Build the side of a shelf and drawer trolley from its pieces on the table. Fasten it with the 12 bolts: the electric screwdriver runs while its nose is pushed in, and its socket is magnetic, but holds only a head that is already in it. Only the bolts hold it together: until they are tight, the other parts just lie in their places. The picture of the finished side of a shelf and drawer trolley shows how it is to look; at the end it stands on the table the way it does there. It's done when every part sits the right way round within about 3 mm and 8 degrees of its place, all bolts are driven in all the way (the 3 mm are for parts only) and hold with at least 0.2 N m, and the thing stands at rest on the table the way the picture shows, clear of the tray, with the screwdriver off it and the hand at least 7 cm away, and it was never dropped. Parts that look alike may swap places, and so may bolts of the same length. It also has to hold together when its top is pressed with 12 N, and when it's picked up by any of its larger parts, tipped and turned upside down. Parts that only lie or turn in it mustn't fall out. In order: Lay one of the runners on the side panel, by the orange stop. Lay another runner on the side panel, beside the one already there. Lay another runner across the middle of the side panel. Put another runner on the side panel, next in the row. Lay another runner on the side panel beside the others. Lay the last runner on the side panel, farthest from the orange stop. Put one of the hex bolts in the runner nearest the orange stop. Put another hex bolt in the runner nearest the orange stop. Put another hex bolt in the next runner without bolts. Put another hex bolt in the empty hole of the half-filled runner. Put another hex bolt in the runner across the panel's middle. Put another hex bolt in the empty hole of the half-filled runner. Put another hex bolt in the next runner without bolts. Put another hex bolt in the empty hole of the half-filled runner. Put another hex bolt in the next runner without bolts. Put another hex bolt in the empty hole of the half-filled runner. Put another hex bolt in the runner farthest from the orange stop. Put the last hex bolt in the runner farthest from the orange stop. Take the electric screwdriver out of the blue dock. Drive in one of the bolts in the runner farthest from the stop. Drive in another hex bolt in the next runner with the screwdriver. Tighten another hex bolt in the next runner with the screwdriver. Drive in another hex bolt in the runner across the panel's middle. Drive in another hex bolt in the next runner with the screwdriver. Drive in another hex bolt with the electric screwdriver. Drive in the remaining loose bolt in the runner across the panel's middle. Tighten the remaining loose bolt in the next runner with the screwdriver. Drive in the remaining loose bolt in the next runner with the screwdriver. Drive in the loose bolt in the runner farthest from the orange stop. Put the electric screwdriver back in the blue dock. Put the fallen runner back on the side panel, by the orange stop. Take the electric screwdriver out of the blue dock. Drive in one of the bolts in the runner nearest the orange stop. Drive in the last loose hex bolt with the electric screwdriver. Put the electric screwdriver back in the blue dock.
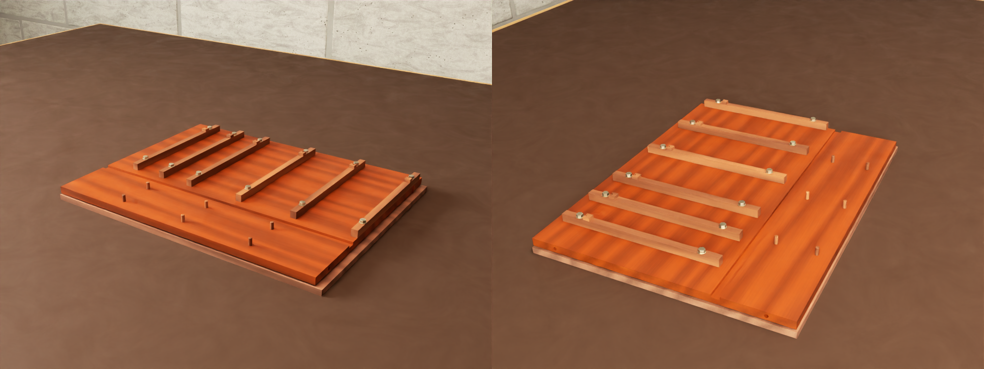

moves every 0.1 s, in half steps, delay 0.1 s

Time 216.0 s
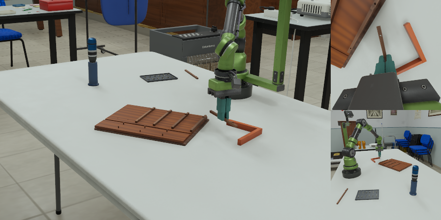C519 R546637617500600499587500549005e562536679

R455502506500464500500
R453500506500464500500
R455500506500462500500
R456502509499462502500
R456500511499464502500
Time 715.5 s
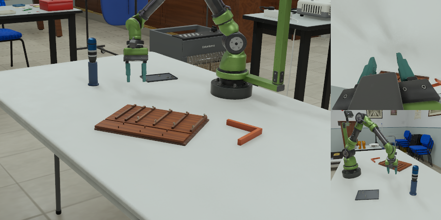C519 R474636718503595469599501510051e530530726

R509500567508534500500
R511502567509536498504
R512502563509536498500
R514502562509536498500
R516504562509536498500
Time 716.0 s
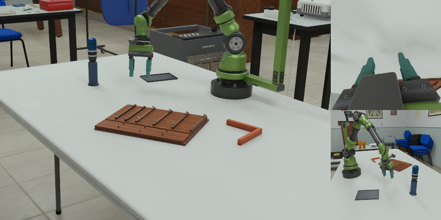C519 R477636738493597478596501473059e534527729

R520504562509534496500
R522500562509534496500
R522500562509536496500
R525502561507536496500
R528502557508536494500
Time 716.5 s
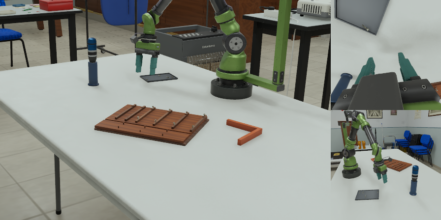C519 R483637755491599488582501443059e536527730

R531498554508536494500
R531496552508534494500
R533496553506534493500e504498507
R534498551506536493500
R533500546506536493500
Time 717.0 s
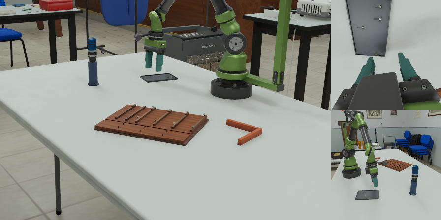C519 R492636769495600497558501419059e537526731

R530500541504532493500
R528504535502526492500
R522506525504518495500
hold
R503500503500502500500
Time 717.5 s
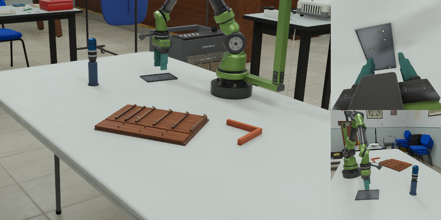C519 R498637777499600500540501409059e535527732

hold
hold
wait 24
R502510492500500500477
R509526482501500498500
R513538477501500498460
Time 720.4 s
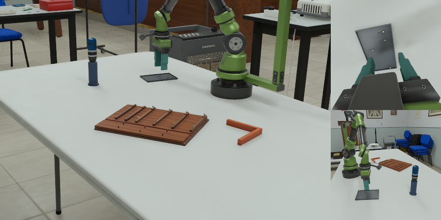C519 R499639776499600500540500409059e534527732

R511538476500500500460
R507532481500500500460
R505526489500500500469
R503518497
hold
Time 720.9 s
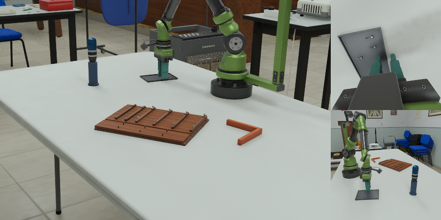C519 R501647771500600500540500408019e531530732

hold
hold
hold
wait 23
R498502499
R498508499
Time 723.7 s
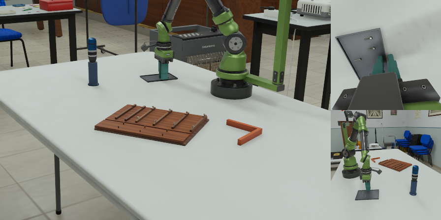C519 R501648771500600500540500409014e531530732

R498510499
R500510500
hold
R500502500
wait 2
R500502500500500500486
hold
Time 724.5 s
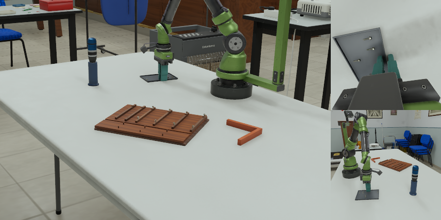C519 R501650771500600500540500409014e529530732

hold
hold
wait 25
R498502501500502500500
R489502501500514500500
R481500501500526500500
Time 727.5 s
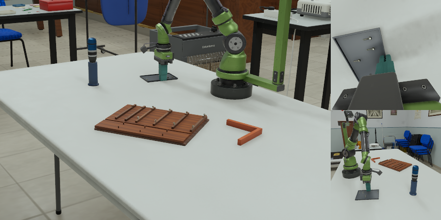C519 R501650771500600500540500408003e529531732

R472500503502536501500
R471500507502540501500
R470500510501542502500
R470500510501542502500
R468502512502542501500e479516494
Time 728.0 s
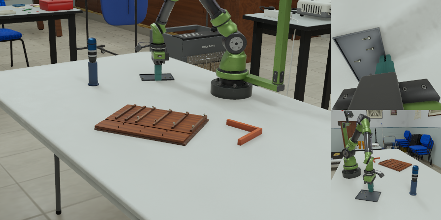C519 R494649772501600500507500400003e523534729

R470502510501540502500
R473504509503538503500
R479504507501532502500
R486504505499520502500
hold
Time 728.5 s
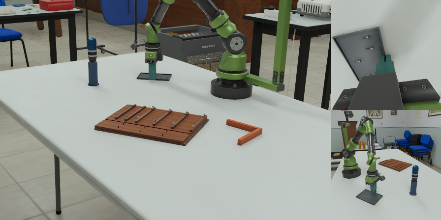C519 R489650774500600500482500402003e520537728

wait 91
R498504501500504500514
R498504501500504500506
hold
hold
hold
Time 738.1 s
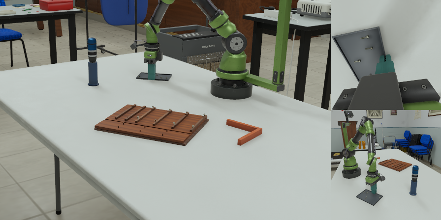C519 R489650774500600500480500402003e520538728

hold
hold
hold
hold
hold
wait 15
